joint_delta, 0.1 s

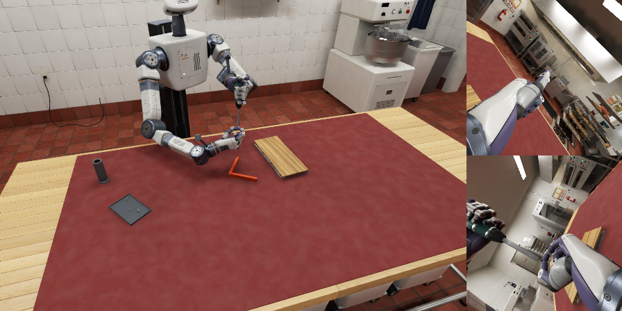R joints 28 23 -18 68 141 -57 -3, 622 -129 178, -19 92 35, 98 17 8, 0, tips 18 41 106, 19 53 108, 7 45 63, -10 43 56, -22 41 51. L joints 60 -2 -54 89 -7 -51 137, 650 -200 375, 41 -91 -2, -91 -41 -3, 0, tips 66 -95 79, 22 -45 77, 5 -42 77, -11 -41 76, -30 -49 78. Torso joints 630. Base. Camera 1376 -936 833, -57 57 -59, 71 70 0

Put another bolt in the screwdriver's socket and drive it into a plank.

R499500500501500501501500t500505497i501497498m500500500r500500500l501500501 L501500500500506496496500t498499500i500499496m500499496r500499498l500499500
